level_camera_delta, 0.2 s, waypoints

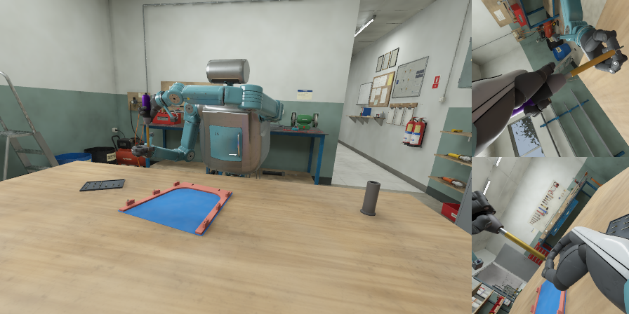R -371 207 917, 76 -19 -62, -63 0 -78, 0, tips 18 40 106, 19 52 108, 7 45 63. L -424 58 902, -88 37 -29, 30 -3 -95, 0, tips 66 -95 79, 21 -30 75, 5 -28 62. Base. Camera 353, 1 24 97, 100 -4 0

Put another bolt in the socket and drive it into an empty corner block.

R500500500501501501501t501504497i501495497m500499501 L501501502500499500501t498500501i501500493m500496496 B500500500
